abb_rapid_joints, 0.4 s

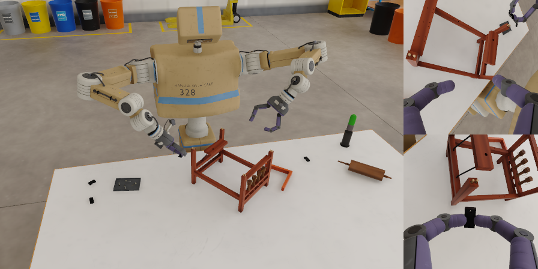R joints 107 46 -107 107 -44 25 127, 403 -140 190, 0 62 -78, 84 43 34, 10, tips 0 -14 130, 0 12 130. L joints 127 56 -115 112 -48 38 -140, 374 197 270, 0 -63 -77, -52 -66 54, 55, tips 0 42 143, 0 -30 132. Torso joints 454. Base. Camera 1446 -283 1006, -81 17 -56, 21 98 1
T_ROB_R: MoveAbsJ [107.3,46.1,-107.4,106.6,-44.4,25.0,127.1], vmax, fine, tool0;
T_ROB_R: g_MoveTo 9.6;
T_ROB_R: Set_thumb [0.0,-14.2,129.8];
T_ROB_R: Set_index [0.0,12.0,130.0];
T_ROB_L: MoveAbsJ [127.0,56.5,-114.7,112.3,-48.4,38.3,-139.6], vmax, fine, tool0;
T_ROB_L: g_MoveTo 55.4;
T_ROB_L: Set_thumb [0.0,41.8,143.0];
T_ROB_L: Set_index [0.0,-30.3,132.1];
Set_torso [454.4];
Set_base [0.0,0.0,0.0];

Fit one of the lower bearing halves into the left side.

T_ROB_R: MoveAbsJ [102.5,48.1,-103.7,108.8,-28.7,27.1,129.1], vmax, fine, tool0;
T_ROB_R: g_MoveTo 0.0;
T_ROB_R: Set_thumb [0.0,-4.7,124.0];
T_ROB_R: Set_index [0.0,-2.5,120.3];
T_ROB_L: MoveAbsJ [114.5,62.2,-111.9,112.0,-30.7,39.0,-143.3], vmax, fine, tool0;
T_ROB_L: g_MoveTo 39.4;
T_ROB_L: Set_thumb [0.0,28.5,132.1];
T_ROB_L: Set_index [0.0,-26.6,130.0];
Set_torso [452.4];
